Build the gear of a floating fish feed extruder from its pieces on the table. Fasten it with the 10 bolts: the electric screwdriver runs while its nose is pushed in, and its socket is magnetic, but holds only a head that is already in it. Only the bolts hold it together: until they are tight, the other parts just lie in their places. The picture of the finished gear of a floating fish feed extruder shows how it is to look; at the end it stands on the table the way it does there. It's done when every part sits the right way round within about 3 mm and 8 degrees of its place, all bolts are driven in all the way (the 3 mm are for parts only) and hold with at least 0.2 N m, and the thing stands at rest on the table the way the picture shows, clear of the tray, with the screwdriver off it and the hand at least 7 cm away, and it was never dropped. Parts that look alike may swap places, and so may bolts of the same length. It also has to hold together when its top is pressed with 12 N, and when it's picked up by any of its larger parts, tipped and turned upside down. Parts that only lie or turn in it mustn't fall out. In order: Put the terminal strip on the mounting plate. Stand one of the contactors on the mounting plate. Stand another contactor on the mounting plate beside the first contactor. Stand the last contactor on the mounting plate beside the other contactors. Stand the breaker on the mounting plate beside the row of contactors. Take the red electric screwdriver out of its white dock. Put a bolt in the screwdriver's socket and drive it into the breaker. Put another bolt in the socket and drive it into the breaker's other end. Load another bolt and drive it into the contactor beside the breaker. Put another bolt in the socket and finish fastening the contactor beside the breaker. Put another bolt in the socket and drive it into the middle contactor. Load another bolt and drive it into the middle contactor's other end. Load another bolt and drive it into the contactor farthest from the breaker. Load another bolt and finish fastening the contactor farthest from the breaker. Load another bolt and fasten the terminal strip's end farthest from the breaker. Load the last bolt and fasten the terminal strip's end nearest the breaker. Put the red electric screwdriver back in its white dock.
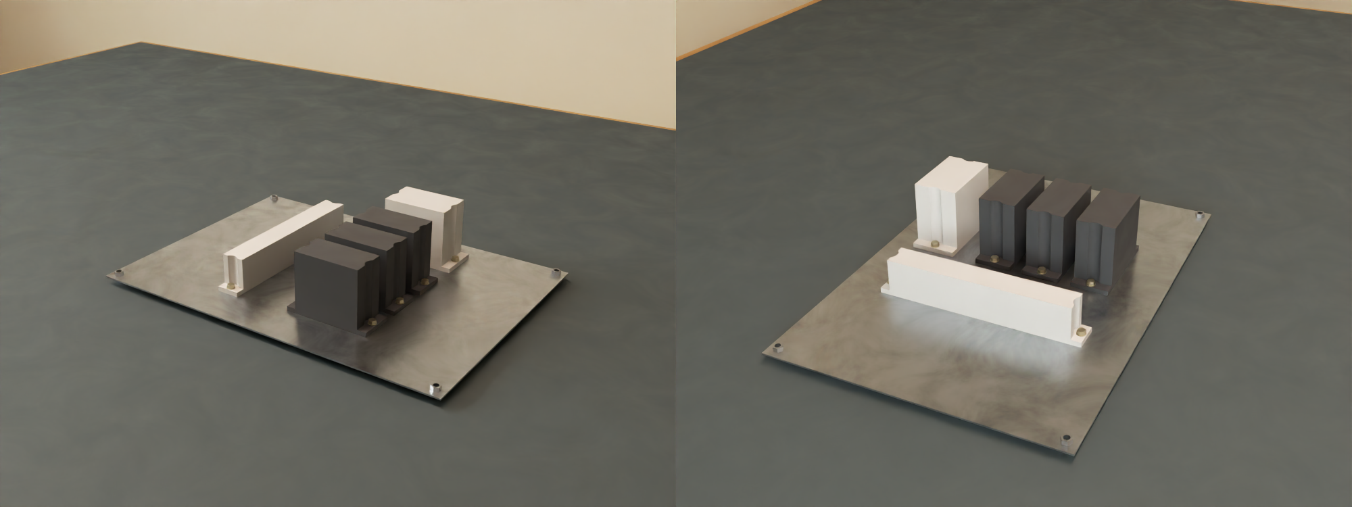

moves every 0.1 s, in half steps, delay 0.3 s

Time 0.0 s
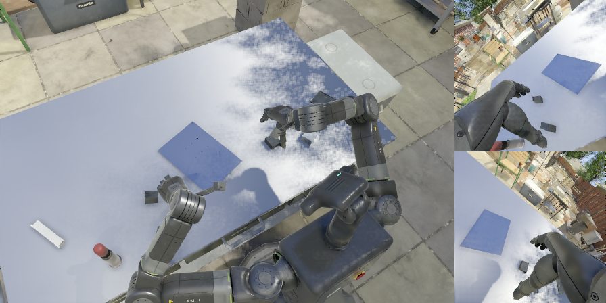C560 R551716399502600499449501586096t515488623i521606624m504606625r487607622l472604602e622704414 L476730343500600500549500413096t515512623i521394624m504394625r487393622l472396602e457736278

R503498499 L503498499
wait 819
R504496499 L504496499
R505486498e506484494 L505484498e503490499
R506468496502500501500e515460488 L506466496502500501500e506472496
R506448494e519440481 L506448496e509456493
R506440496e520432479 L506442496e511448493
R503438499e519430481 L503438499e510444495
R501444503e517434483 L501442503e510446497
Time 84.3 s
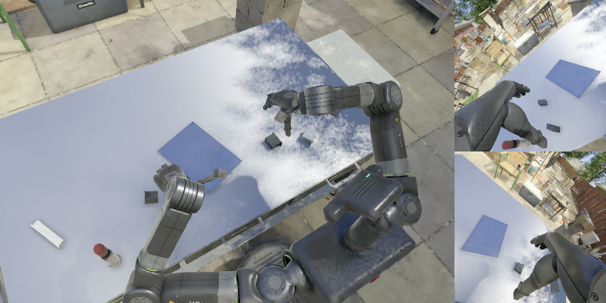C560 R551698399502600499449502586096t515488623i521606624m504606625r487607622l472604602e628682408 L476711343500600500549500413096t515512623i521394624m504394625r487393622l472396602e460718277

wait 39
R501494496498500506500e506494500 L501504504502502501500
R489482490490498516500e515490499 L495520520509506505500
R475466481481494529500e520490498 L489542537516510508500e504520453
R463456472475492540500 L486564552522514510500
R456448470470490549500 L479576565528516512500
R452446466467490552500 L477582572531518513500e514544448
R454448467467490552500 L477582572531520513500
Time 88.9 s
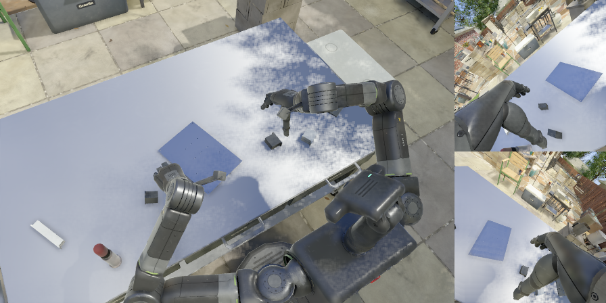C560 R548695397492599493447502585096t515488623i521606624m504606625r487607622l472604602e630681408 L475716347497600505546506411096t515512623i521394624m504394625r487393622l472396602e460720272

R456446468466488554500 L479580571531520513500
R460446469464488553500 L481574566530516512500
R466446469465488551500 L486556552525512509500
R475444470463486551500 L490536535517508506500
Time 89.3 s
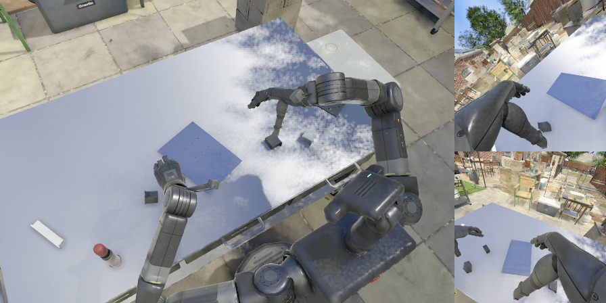C560 R537685390461588472441500581096t515488623i521606624m504606625r487607622l472604602e631686410 L470732362492597524534525409096t515512623i521394624m504394625r487393622l472396602e462728262

R484442473463484551500 L497516516
R493440477462484548500 L501504504
R502436477462482548500
R509434480463480546500
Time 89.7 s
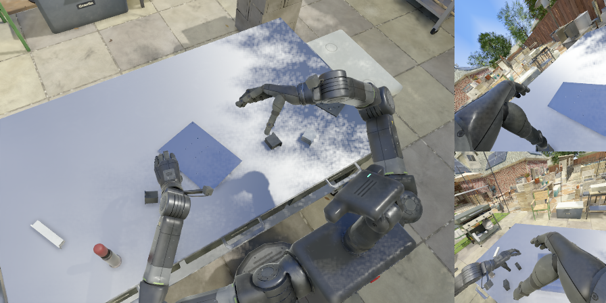C560 R528673383438560449435497576096t515488623i521606624m504606625r487607622l472604602e630696413 L466744373489591540523541412096t515512623i521394624m504394625r487393622l472396602e464734259

R517432483463478546500
R527430484461476546500
R535428485461474544500
R543426485461472544500
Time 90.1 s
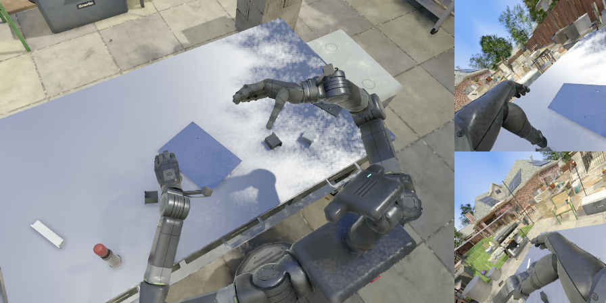C560 R527660378432523430427493568096t515488623i521606624m504606625r487607622l472604602e629707415 L466745374489590541523543412096t515512623i521394624m504394625r487393622l472396602e464734259

R550428490462470542500
R553430495462470542500 L503496499500502500500
R555432500461470539500
R558436503461468539500
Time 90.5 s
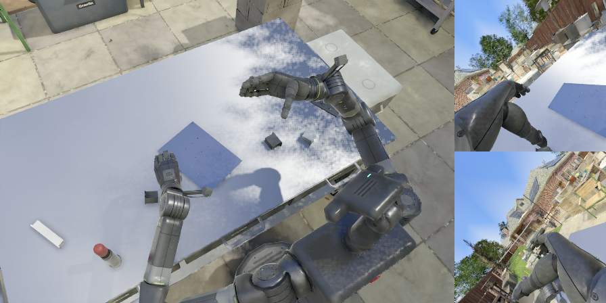C560 R533645375444484419420486558096t515488623i521606624m504606625r487607622l472604602e625718415 L466745374489590541523543412096t515512623i521394624m504394625r487393622l472396602e464734259

R565440508462466537500
R571446516462466537500e462538480 L504498499
R574454526460464535500e469534481
R577464535461462533500
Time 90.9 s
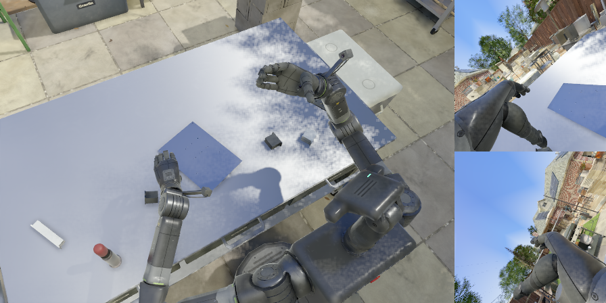C560 R544630374470451418414477545096t515488623i521606624m504606625r487607622l472604602e616728412 L466745374489591541522542412096t515512623i521394624m504394625r487393622l472396602e464734259

R581472547460460530500
R582480556458460528500
R578486563457460525500
R570494571455460518500
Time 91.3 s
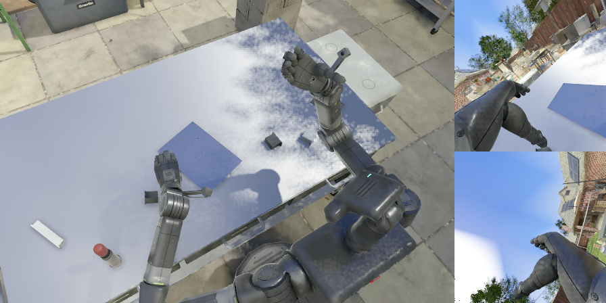C560 R559620379504427431411466531096t515488623i521606624m504606625r487607622l472604602e608736407 L466745374489590541522543412096t515512623i521394624m504394625r487393622l472396602e464734259

R554504582454460511500
R540516590452460504500
R528528597451460500500
R521536596451460495500
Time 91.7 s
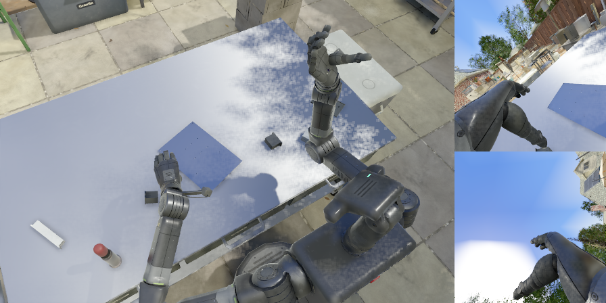C560 R574617393532414460411459518096t515488623i521606624m504606625r487607622l472604602e600743401 L466745374489591541522542412096t515512623i521394624m504394625r487393622l472396602e464734259

R516544594451460495500
R513548591450462497500
R511554589449462499500
R513558585449462501500
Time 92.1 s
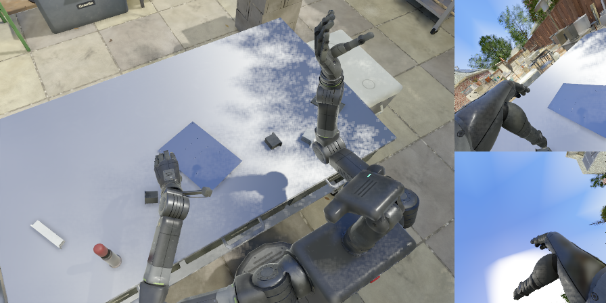C560 R580622413538407500408462507096t515488623i521606624m504606625r487607622l472604602e610748404 L466745374489590541522543412096t515512623i521394624m504394625r487393622l472396602e464734259

R512562581451462502500
R510568575450464504500
R508576573447466505500
R508580568446466504500
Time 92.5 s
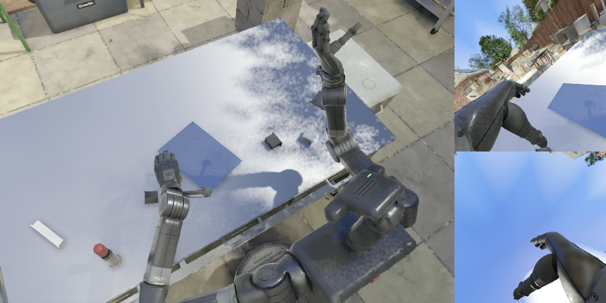C560 R582633432532414540407463495096t515488623i521606624m504606625r487607622l472604602e624751406 L466745374489591541522543412096t515512623i521394624m504394625r487393622l472396602e464734259

R508582562447468507500
R506584555446468509500
R502586547446470509500
R503590541445470511500
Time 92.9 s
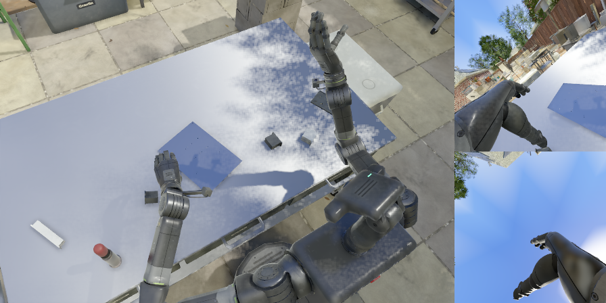C560 R583648448520435573411457486096t515488623i521606624m504606625r487607622l472604602e633755406 L466745374489591541522543412096t515512623i521394624m504394625r487393622l472396602e464734259

R505592534444474510500
R510594527443478512500
R514594522442482514500
R517596517442484514500
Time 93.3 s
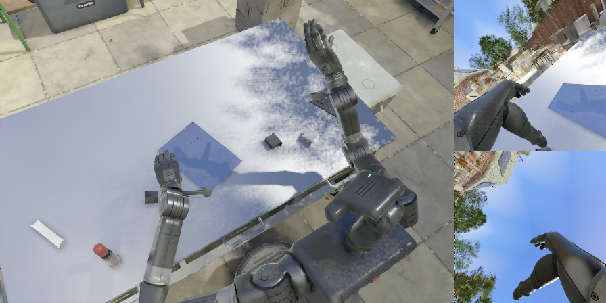C560 R583667460505467594417447486096t515488623i521606624m504606625r487607622l472604602e641759403 L466745374489591541522543412096t515512623i521394624m504394625r487393622l472396602e464734259

R518598510440486515500
R520596505438490514500
R518596498438492514500
R518594491438492512500e500524481
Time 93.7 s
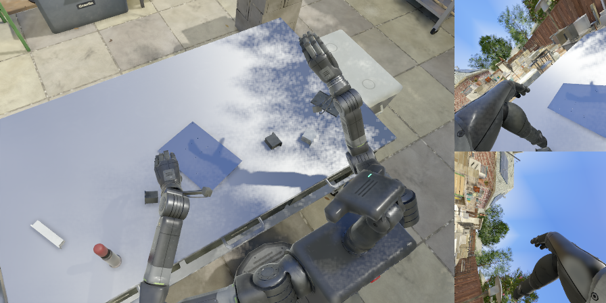C560 R585687465492506599423436498096t515488623i521606624m504606625r487607622l472604602e645764400 L466745374489591541522543412096t515512623i521394624m504394625r487393622l472396602e464734259

R517596483438492512500
R517592476439494510500
R518588468438496508500
R518586460438498508500
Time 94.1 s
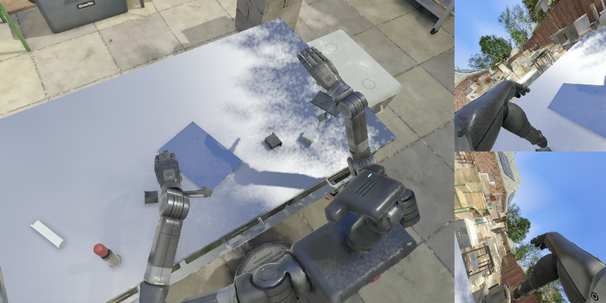C560 R587709464483545588429432521096t515488623i521606624m504606625r487607622l472604602e647769396 L466745374489591541522543412096t515512623i521394624m504394625r487393622l472396602e464734259

R517584451438498508500
R516576448440498509500
R513562456449498506500
R510546465461498503500e493512489
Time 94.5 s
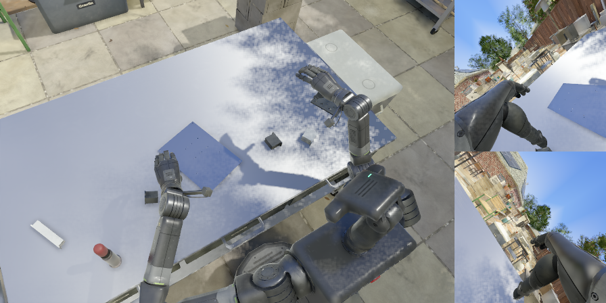C560 R590728458476575562433441545096t515488623i521606624m504606625r487607622l472604602e648772392 L466745374489591541522543412096t515512623i521394624m504394625r487393622l472396602e464734259

R507526481478500501500
R503508492
hold
R502498501500500500500
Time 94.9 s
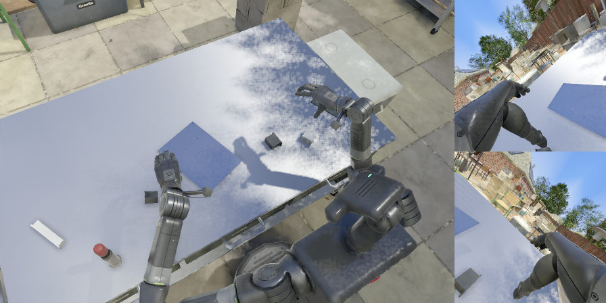C560 R592742448471590532435457562096t515488623i521606624m504606625r487607622l472604602e648776388 L466745374489590541522543412096t515512623i521394624m504394625r487393622l472396602e464734259

R502498501
hold
B500501500
B500506500
B500513500
B500520500
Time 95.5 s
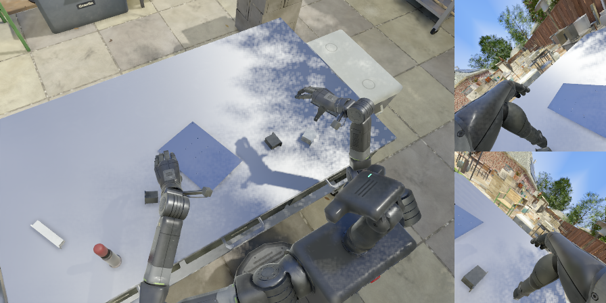C560 R593743447471591529435459564096t515488623i521606624m504606625r487607622l472604602e647776388 L466745374489590541522543412096t515512623i521394624m504394625r487393622l472396602e464734259

B500527500
B500534500
B500541500
B500547500
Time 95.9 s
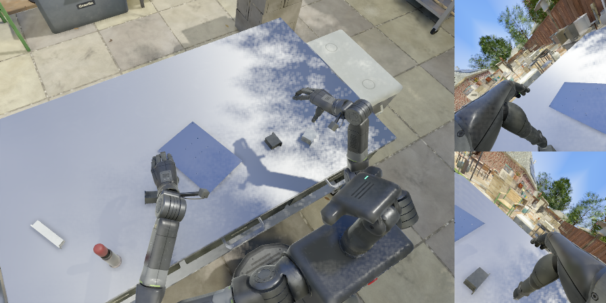C560 R589743445471591529435459564096t515488623i521606624m504606625r487607622l472604602e643776386 L463744372489591541522542412096t515512623i521394624m504394625r487393622l472396602e460734257

B500551500
B500555500
B500559500
B500562500
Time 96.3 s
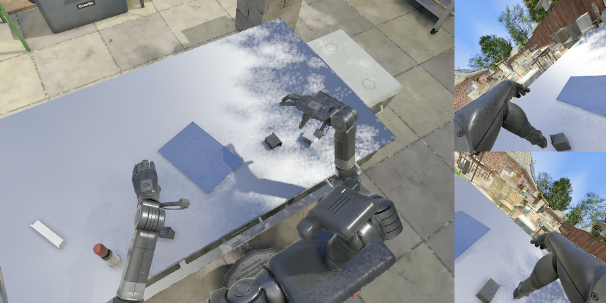C560 R574743436471591529435459564096t515488623i521606624m504606625r487607622l472604602e628776377 L448744363489591541522542412096t515512623i521394624m504394625r487393622l472396602e445734248

B500565500
B501567500
B501569500
B500567500
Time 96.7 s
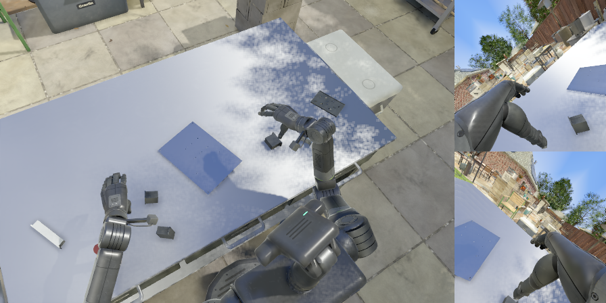C560 R552743424471591529435459564096t515488623i521606624m504606625r487607622l472604602e606776365 L426744350489591541522542412096t515512623i521394624m504394625r487393622l472396602e423734236

B500568499
B500565499
B500563500
B500560500
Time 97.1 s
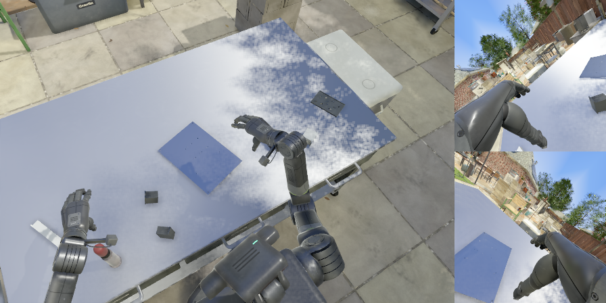C560 R526743409471591529435459564096t515488623i521606624m504606625r487607622l472604602e581776350 L400745336489591541522542412096t515512623i521394624m504394625r487393622l472396602e398734221

B500556500
B500552500
B500548500
B500541500
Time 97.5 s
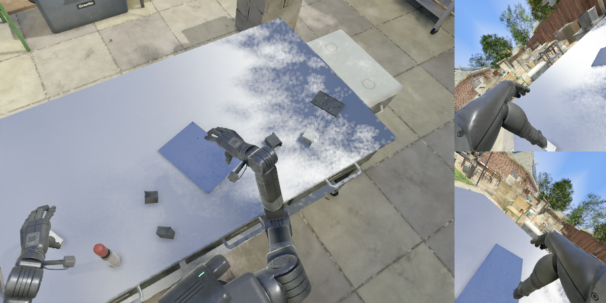C560 R503743395471591529435459564096t515488623i521606624m504606625r487607622l472604602e557776337 L376745322489590541522543412096t515512623i521394624m504394625r487393622l472396602e374734208

B500535500
B500528500
B500522500
B500515500
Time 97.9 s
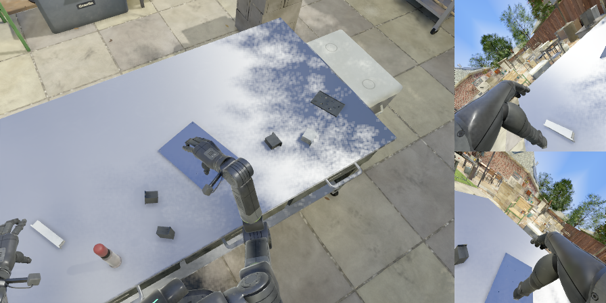C560 R484743385472591529435459564096t515488623i521606624m504606625r487607622l472604602e539776326 L358745312489590541522543412096t515512623i521394624m504394625r487393622l472396602e356734197

B500508500
hold
hold
hold
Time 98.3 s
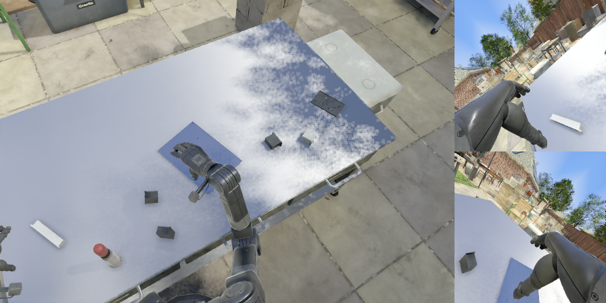C560 R476743380471591529435459564096t515488623i521606624m504606625r487607622l472604602e531776321 L350745307489590541522543412096t515512623i521394624m504394625r487393622l472396602e348734193

hold
hold
hold
hold
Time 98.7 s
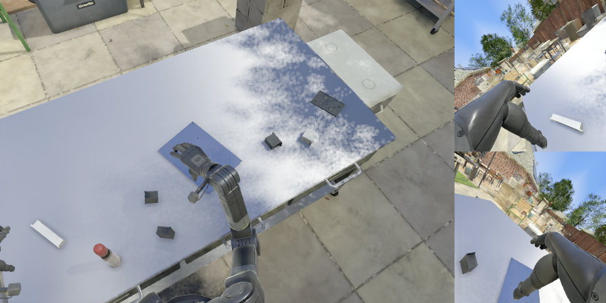C560 R476743380471591529435459564096t515488623i521606624m504606625r487607622l472604602e530776321 L350744307489590541522543412096t515512623i521394624m504394625r487393622l472396602e347734192

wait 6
Li501500500r500505501
Lm501500500r500528499l501515506
Li502500500m502500500r501560477l505546502
Lr502558452l507563477
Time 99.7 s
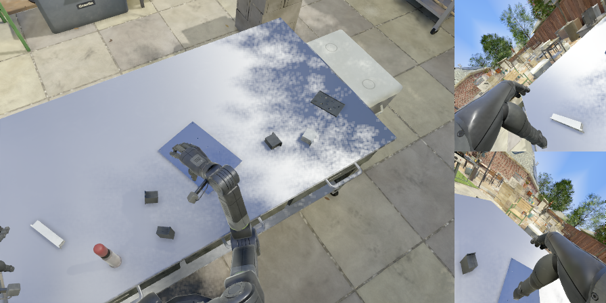C560 R476743380471591529435459564096t515488623i521606624m504606625r487607622l472604602e530776321 L349745307489591541522543412096t515512623i521394624m504394625r487393622l472396602e347734192

Lr505532448l506546454
Lr502507472l504517460
Ll501501482
Lr500500498l500498495
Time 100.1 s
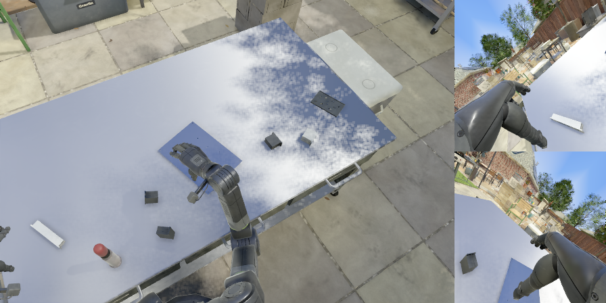C560 R476743380471591529435459564096t515488623i521606624m504606625r487607622l472604602e530776321 L350745307489590541522543412096t515512623i523395624m506394625r488453598l475444603e347734192

Lr500500496l500499496
hold
hold
hold
